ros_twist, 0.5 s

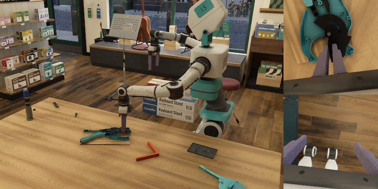R 486 -64 262, 0 0 -100, -1 -100 0, 128. L 393 586 40, 1 1 -100, 42 -91 0, 10. Base. Camera -351 1870 868, 41 -83 -37, -90 -44 1

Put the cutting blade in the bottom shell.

right_twist: {linear: {x: 0.000, y: 0.000, z: 0.000}, angular: {x: 0.00, y: 0.00, z: 0.00}}
right_gripper: {position: 0.128}
left_twist: {linear: {x: 0.000, y: 0.000, z: -0.004}, angular: {x: 0.00, y: 0.00, z: 0.00}}
left_gripper: {position: 0.024}
cmd_vel: {linear: {x: 0.000, y: 0.000}, angular: {z: 0.000}}
